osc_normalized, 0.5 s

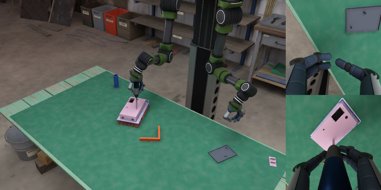R 525 -139 235, 0 -2 -100, -97 25 -1, 26, tips 0 -22 145, 12 21 146, -12 21 146. L 265 440 133, 0 -1 -100, 87 -50 0, 8, tips 0 13 130, 12 -12 131, -12 -12 131. Base. Camera 1633 961 1231, -61 -57 -55, -68 73 -1

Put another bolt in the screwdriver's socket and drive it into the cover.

[-0.005, -0.003, -0.011, 0.000, 0.000, 0.000, 0.83, 0.000, 0.000, 0.000, 0.000, 0.000, 0.000, 0.000, 0.000, 0.000, 0.000, 0.000, 0.000, 0.000, 0.000, 0.000, 0.86, 0.000, 0.000, 0.000, 0.000, 0.000, 0.000, 0.000, 0.000, 0.000, 0.000, 0.000, 0.000]
